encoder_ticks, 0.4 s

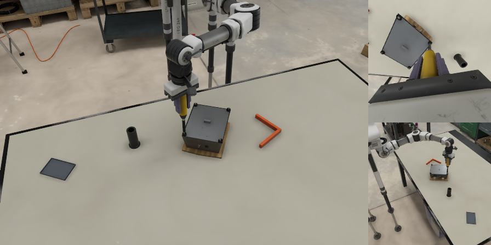R joints -3 101 90 68 80 94 94, 777 -327 237, 0 1 -100, 34 -94 0, 30. Torso joints 639. Base. Camera 1526 -526 954, -67 18 -72, 30 95 -4
2013,3199,3074,2823,2959,3122,3123,30,639,0,0,2048

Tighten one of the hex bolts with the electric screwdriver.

2010,3197,3075,2828,2960,3120,3121,20,640,0,0,2048
